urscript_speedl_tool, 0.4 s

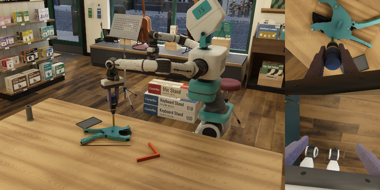R 88 615 2111, 0 100 0, 46 0 89, 128. L -170 684 1534, 0 100 0, -84 0 -55, 35. Base. Camera 868, 0 37 93, 100 -1 0

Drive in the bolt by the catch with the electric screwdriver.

speedl(in_tool([0.000, 0.000, 0.000, 0.00, 0.00, 0.00]), a=5) # right
rq_move(0) # right
speedl(in_tool([0.002, -0.001, 0.008, 0.00, 0.00, 0.00]), a=5) # left
rq_move(206) # left
set_base([0.000, 0.000, 0.000])
